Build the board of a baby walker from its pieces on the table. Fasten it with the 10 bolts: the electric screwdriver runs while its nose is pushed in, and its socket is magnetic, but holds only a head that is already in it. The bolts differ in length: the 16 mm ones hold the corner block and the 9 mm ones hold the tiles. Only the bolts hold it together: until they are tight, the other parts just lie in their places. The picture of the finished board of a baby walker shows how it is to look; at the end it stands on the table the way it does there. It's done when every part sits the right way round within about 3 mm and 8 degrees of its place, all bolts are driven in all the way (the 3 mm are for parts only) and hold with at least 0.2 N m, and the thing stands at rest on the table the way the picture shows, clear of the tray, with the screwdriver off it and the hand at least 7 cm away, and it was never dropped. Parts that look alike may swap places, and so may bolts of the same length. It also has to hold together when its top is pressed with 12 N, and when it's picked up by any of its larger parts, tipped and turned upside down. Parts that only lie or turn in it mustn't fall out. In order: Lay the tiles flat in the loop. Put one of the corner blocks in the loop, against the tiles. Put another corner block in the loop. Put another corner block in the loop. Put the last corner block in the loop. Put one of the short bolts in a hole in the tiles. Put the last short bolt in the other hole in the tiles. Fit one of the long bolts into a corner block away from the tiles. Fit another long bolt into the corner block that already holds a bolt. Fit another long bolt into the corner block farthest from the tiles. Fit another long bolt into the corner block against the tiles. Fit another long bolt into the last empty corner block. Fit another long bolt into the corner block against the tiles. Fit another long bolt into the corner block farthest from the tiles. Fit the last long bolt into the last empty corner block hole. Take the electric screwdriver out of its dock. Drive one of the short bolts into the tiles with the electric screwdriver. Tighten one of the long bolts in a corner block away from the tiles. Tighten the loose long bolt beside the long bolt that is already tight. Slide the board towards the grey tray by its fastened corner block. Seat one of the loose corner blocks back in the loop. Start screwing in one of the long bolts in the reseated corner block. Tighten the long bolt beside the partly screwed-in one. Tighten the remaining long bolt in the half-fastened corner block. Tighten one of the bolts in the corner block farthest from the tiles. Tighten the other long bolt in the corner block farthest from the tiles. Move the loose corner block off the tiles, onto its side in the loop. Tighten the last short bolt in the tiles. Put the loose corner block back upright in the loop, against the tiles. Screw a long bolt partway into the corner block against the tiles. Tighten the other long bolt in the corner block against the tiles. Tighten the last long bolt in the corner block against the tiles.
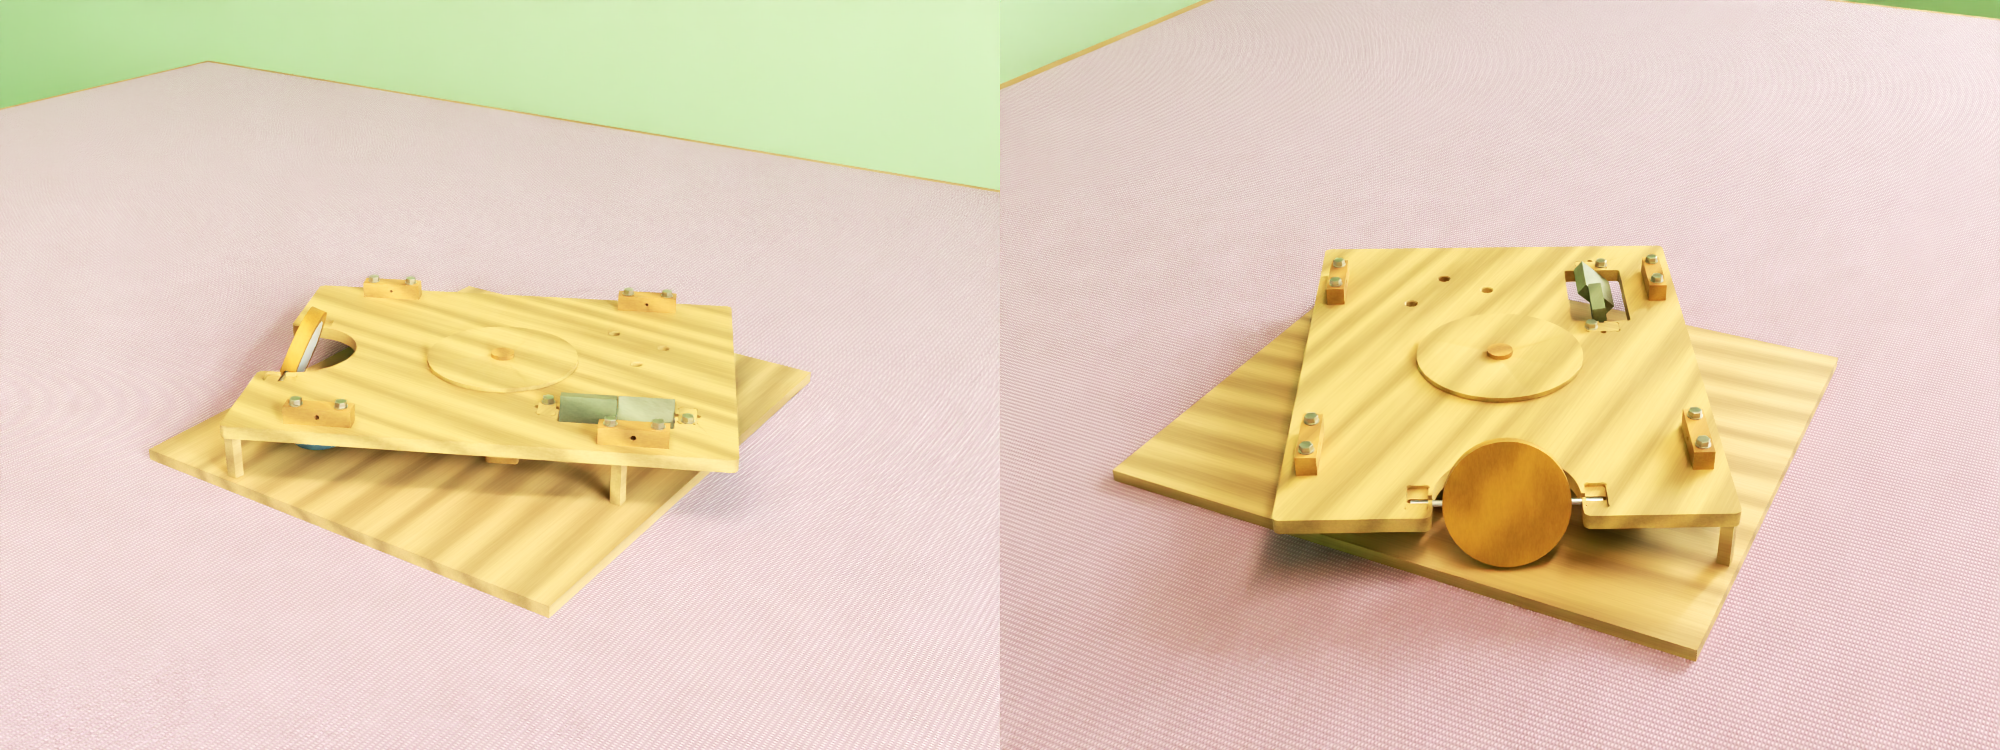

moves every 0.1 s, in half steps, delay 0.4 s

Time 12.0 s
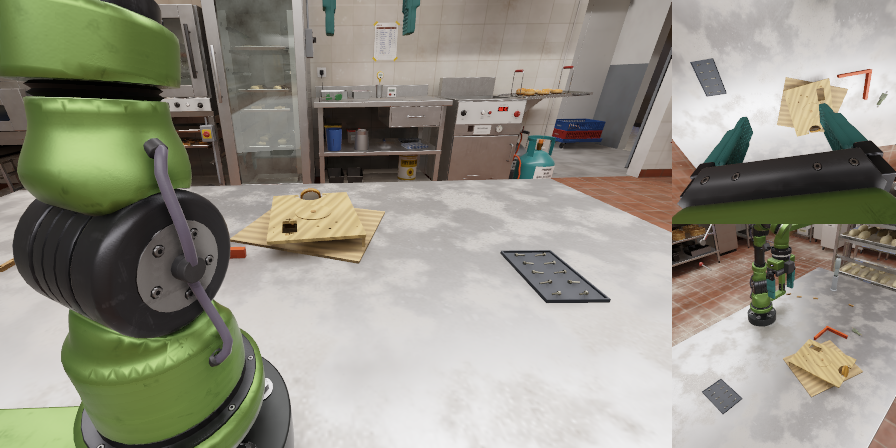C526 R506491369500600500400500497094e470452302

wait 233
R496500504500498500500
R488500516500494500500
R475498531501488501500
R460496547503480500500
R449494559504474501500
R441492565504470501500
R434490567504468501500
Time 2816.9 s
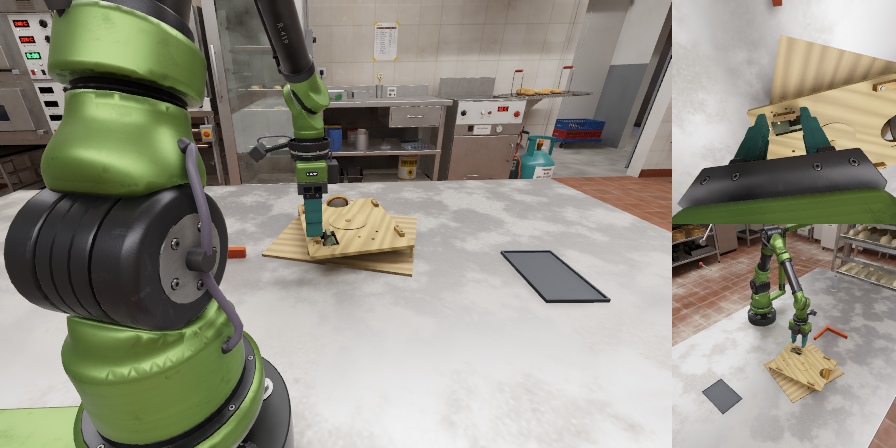C526 R484567377500600500488500599044e471457321

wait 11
R500502500
R500506500
R501510499
R501512499
R500512500
R497512500
R497510500
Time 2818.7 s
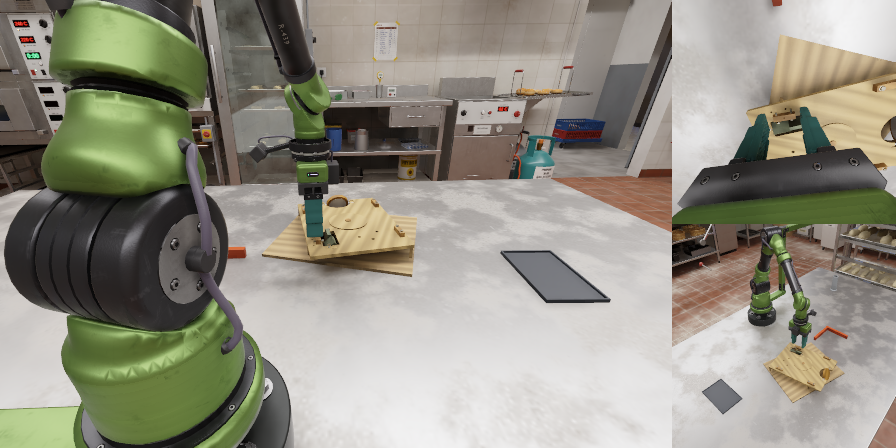C526 R484568377500600500488500599044e471458321

R499510499
R500510500
R500510500
R500510500
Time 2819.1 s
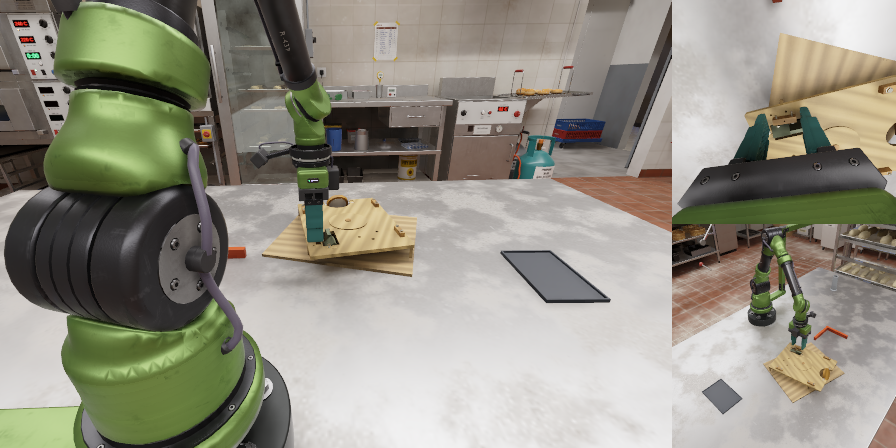C526 R484570377500600500488500599044e471458323

R499510499
R499510499
R500500500
hold
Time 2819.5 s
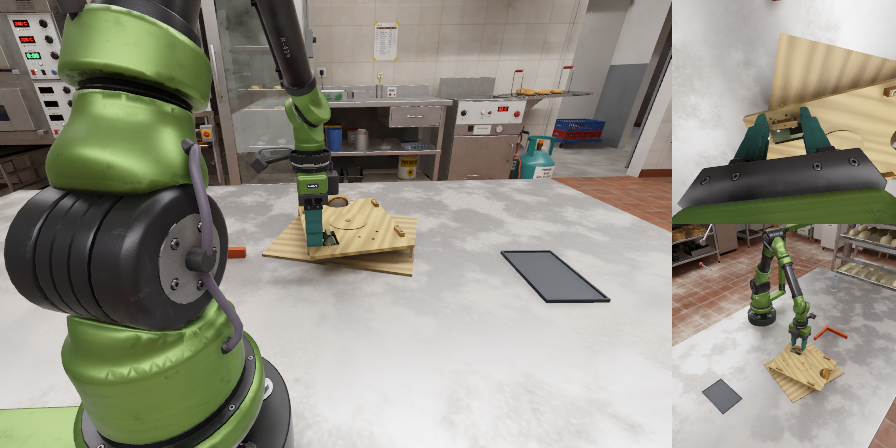C526 R484572377500600500488500599044e471459324

hold
hold
hold
hold
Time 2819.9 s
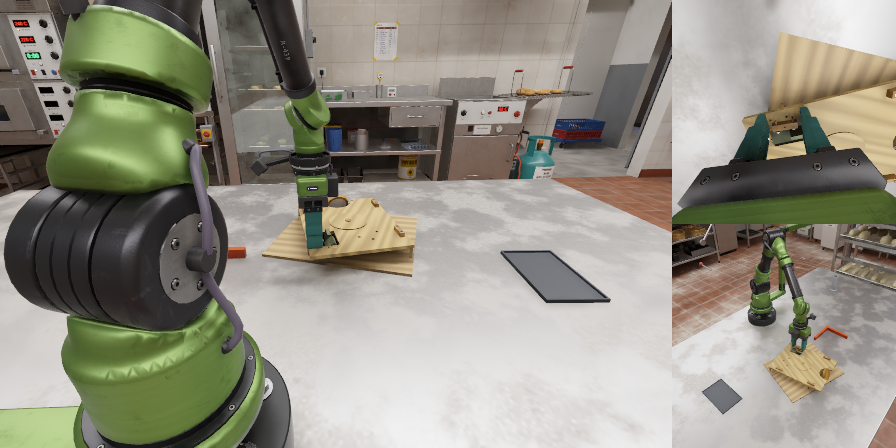C526 R484573377500600500488500599044e471459325

hold
R499500499500502500497
hold
hold
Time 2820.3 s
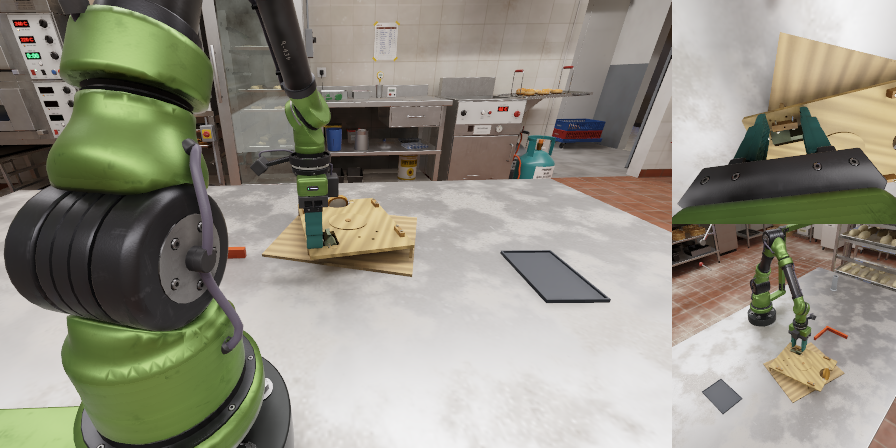C526 R484573377500600500488500599044e472459325

hold
R500500500500500500497
hold
R500500500500500500497
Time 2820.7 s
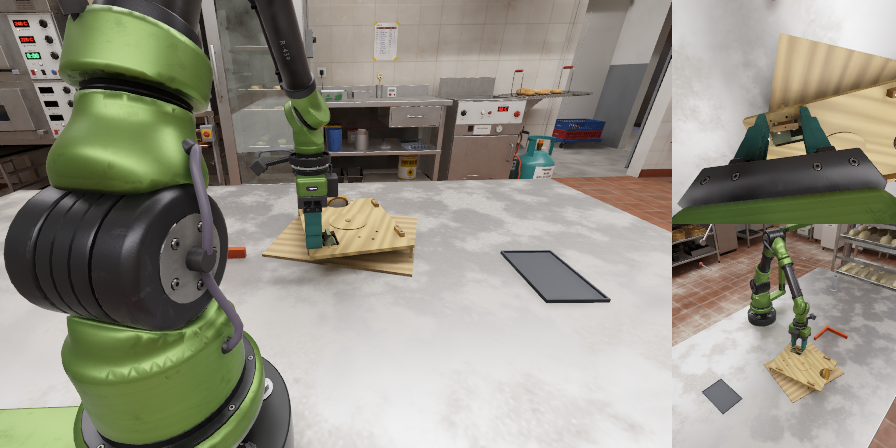C526 R484573377500600500489500599044e471459325

hold
R500500500500500500497
hold
R500500500500500500497
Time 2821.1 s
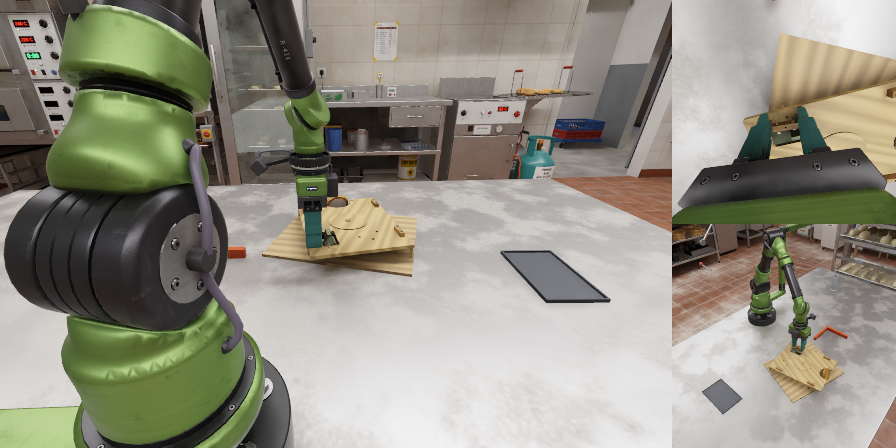C526 R484573377500600500489500599035e471459325

hold
hold
hold
hold
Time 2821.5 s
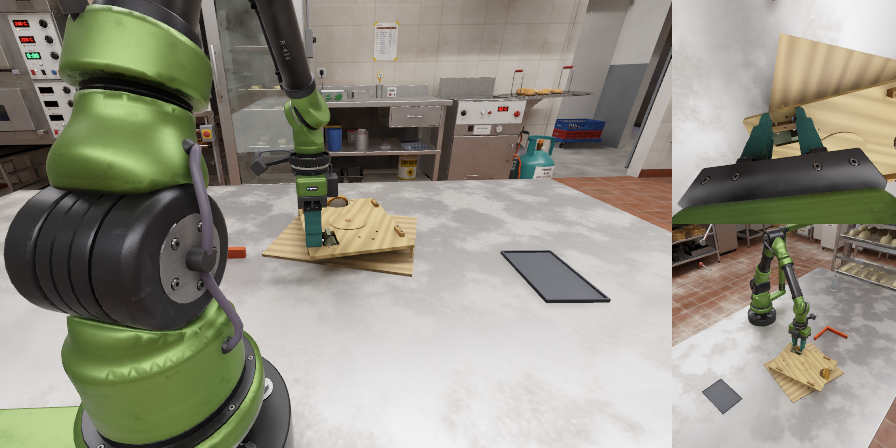C526 R484573377500600500489500599034e471459325

hold
hold
hold
hold
hold
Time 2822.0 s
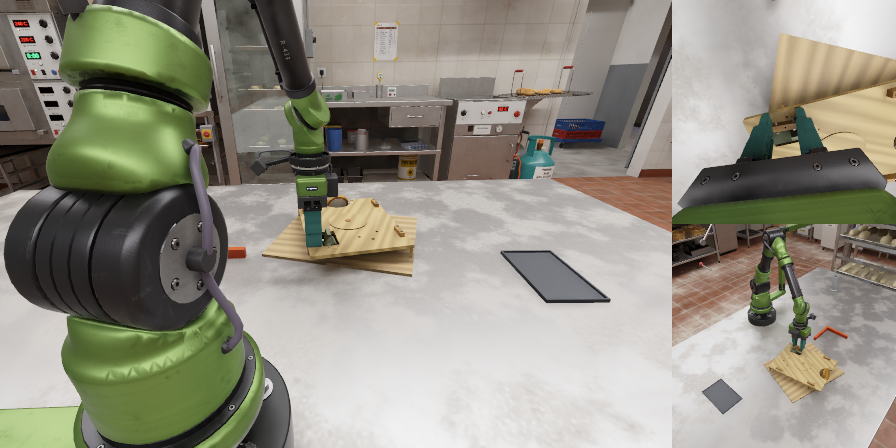C526 R484573377500600500489500599034e471459325

hold
hold
hold
hold
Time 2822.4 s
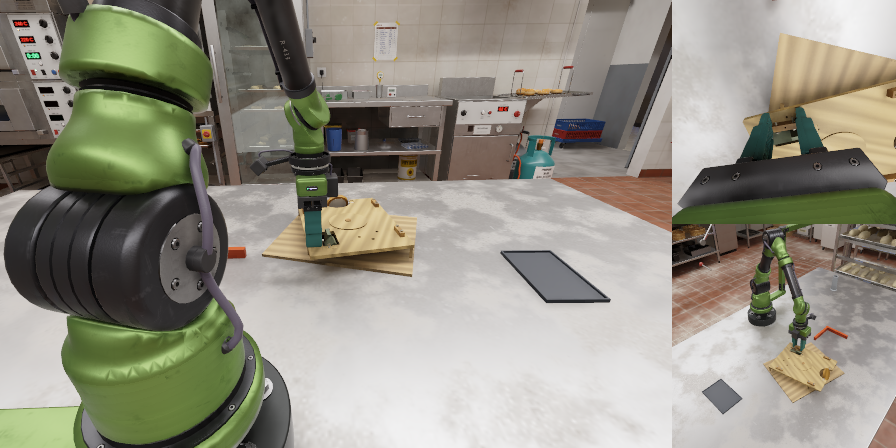C526 R484573377500600500489500599034e471459325

hold
hold
hold
hold
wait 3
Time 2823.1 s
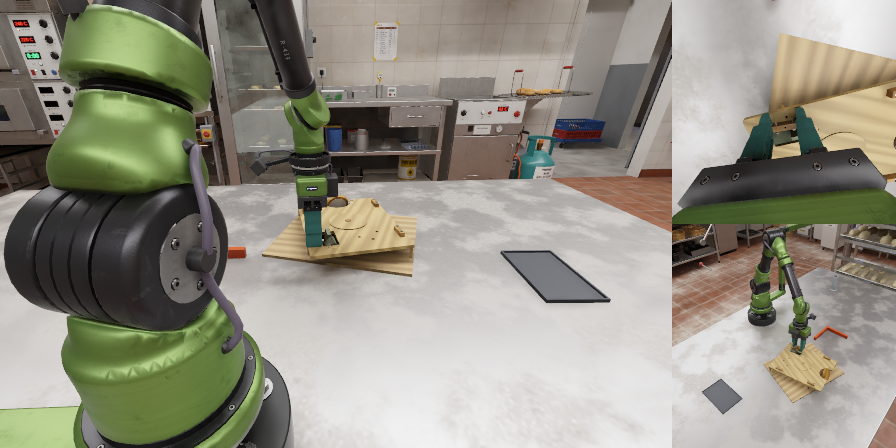C526 R484573377500600500489500599034e471459325

hold
hold
hold
hold
hold
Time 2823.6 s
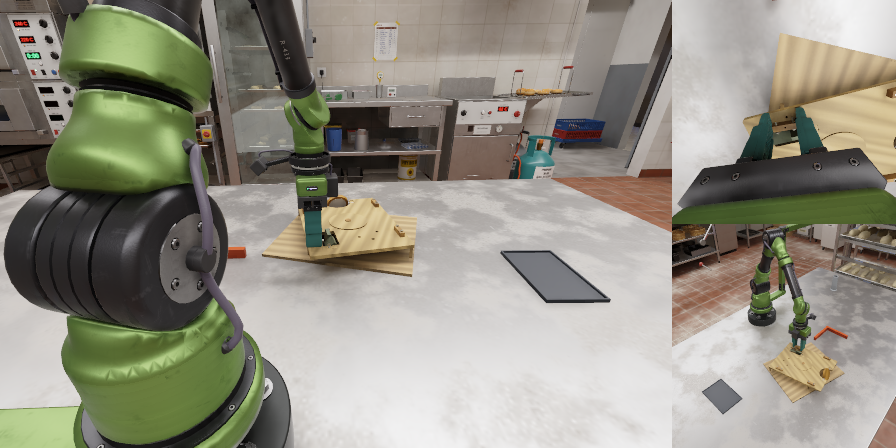C526 R484573377500600500489500599034e471459325

hold
hold
hold
hold
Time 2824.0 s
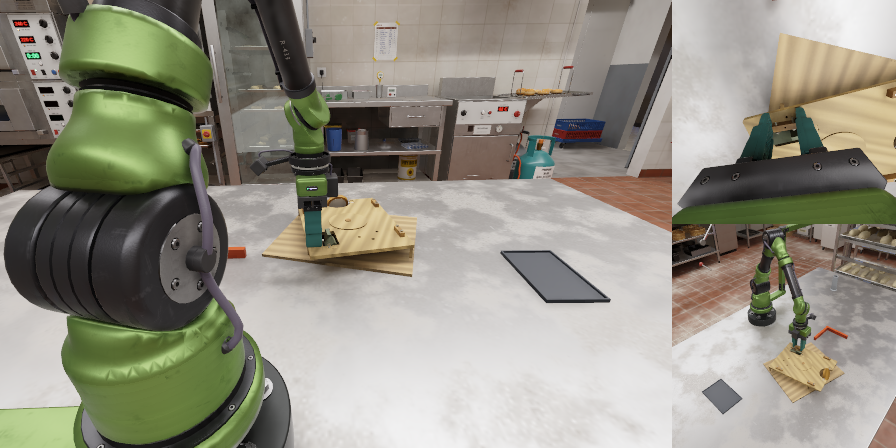C526 R484573377500600500489500599034e471459325

hold
hold
hold
hold
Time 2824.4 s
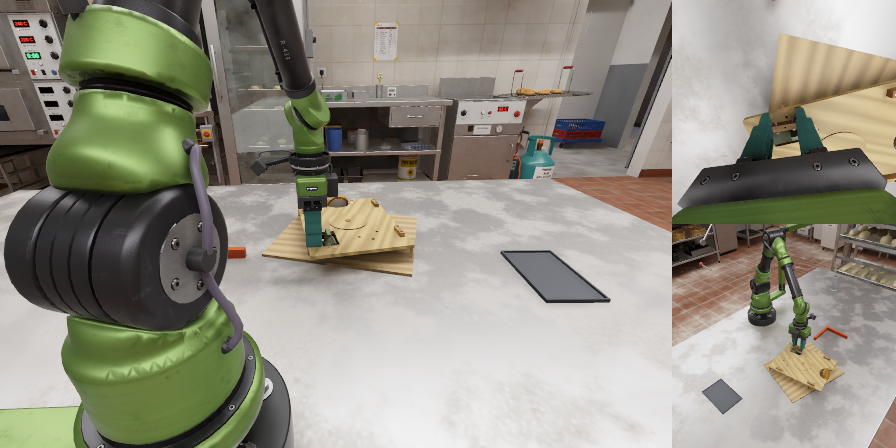C526 R484573377500600500489500599034e471459325

hold
hold
hold
hold
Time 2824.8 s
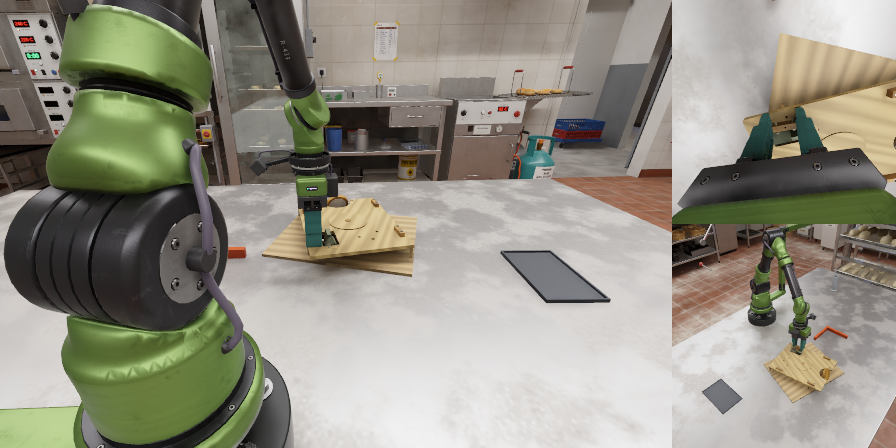C526 R484573377500600500489500599034e471459325

hold
hold
hold
hold
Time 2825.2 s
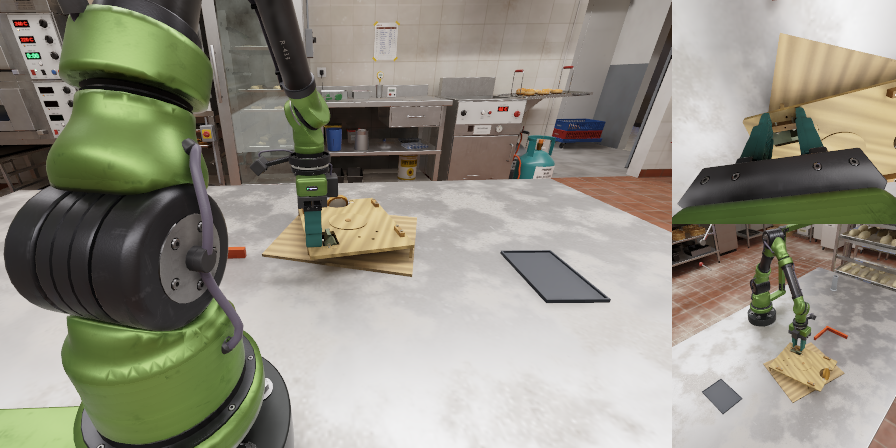C526 R484573377500600500489500599034e471459325

hold
hold
hold
hold
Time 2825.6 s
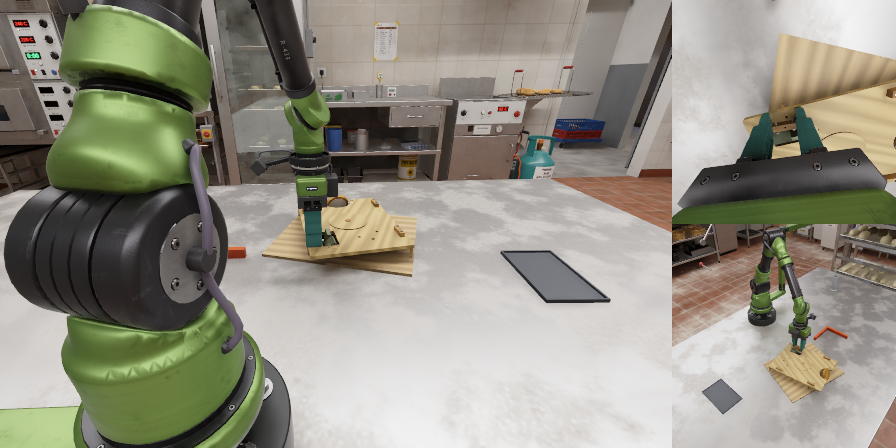C526 R484573377500600500489500599034e471459325

hold
hold
hold
hold
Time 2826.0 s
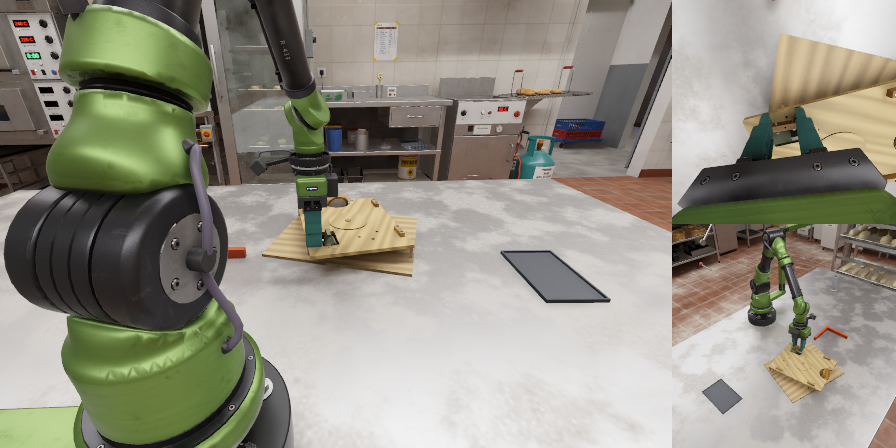C526 R484573377500600500489500599034e471459325

R500496500
R499490499500498500500
R499484501500492500500
R499482501499486499500
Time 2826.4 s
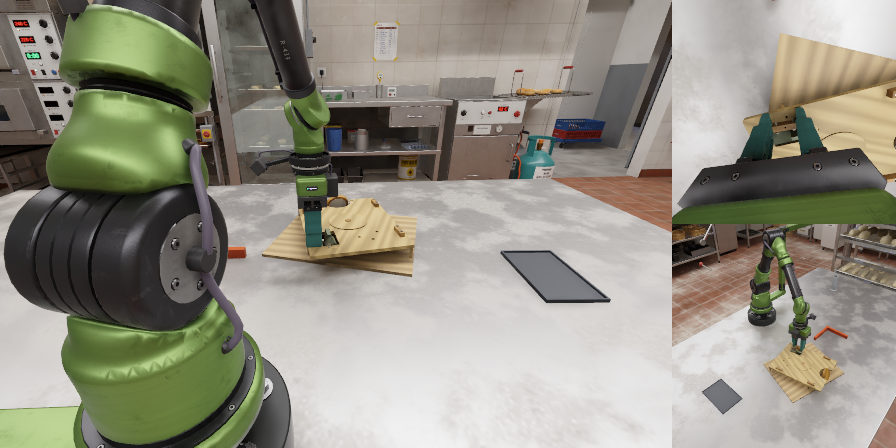C526 R484573377500600500489500599034e471459325

R500482506500480500500
R499486507500472500500
R500490508500468500500
R500494508500466500500
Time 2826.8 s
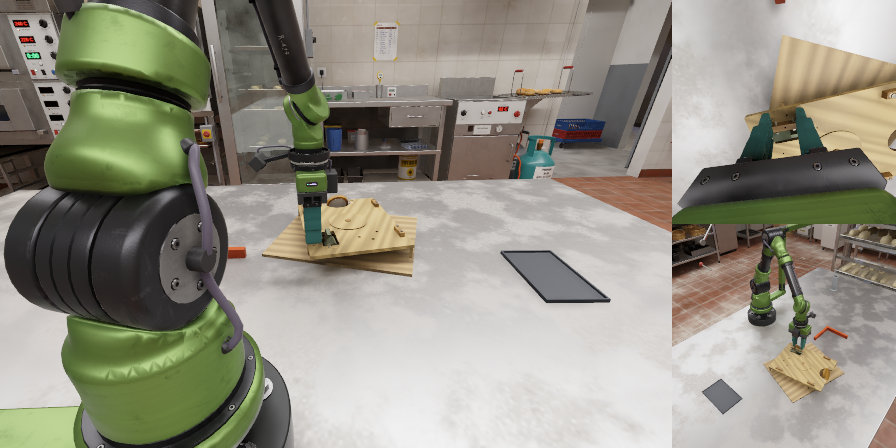C526 R483571377500600500485500599034e471459323

R499496510500464500500
R500498508500464500500
R500498508500466500500
R500498508500466500500
